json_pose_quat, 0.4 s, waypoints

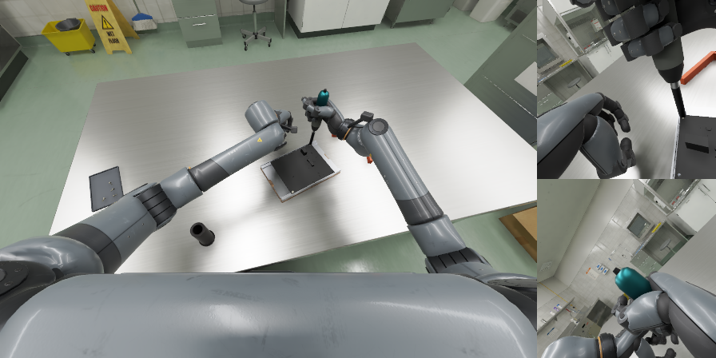R 605 -94 193, 4 100 2, 100 -4 2, 0, tips 38 59 105, 24 38 69, 6 36 69, -13 33 63. L 638 -64 45, 4 -19 -98, -95 29 -9, 1, tips 18 -34 107, 25 -59 109, 6 -44 75, -13 -40 66. Base. Head 0 60. Camera 118 0 611, 50 0 -87, 0 -100 0
{"right": {"position": [0.605, -0.094, 0.193], "rotation": [0.489, -0.503, -0.488, -0.519], "gripper": 0.000, "thumb": [0.038, 0.059, 0.105], "index": [0.024, 0.038, 0.069], "middle": [0.006, 0.036, 0.069], "ring": [-0.013, 0.033, 0.063]}, "left": {"position": [0.638, -0.064, 0.045], "rotation": [0.040, 0.588, -0.803, 0.088], "gripper": 0.001, "thumb": [0.018, -0.034, 0.107], "index": [0.025, -0.059, 0.109], "middle": [0.006, -0.044, 0.075], "ring": [-0.013, -0.040, 0.066]}, "base": [0.000, 0.000, 0.000], "head": [-0.002, 1.046]}

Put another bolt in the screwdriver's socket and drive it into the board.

{"right": {"position": [0.599, -0.095, 0.192], "rotation": [0.511, -0.481, -0.514, -0.493], "thumb": [0.037, 0.061, 0.104], "index": [0.025, 0.046, 0.056], "middle": [0.007, 0.044, 0.059], "ring": [-0.014, 0.042, 0.055]}, "left": {"position": [0.638, -0.063, 0.045], "middle": [0.006, -0.044, 0.074]}, "head": [-0.004, 1.046]}
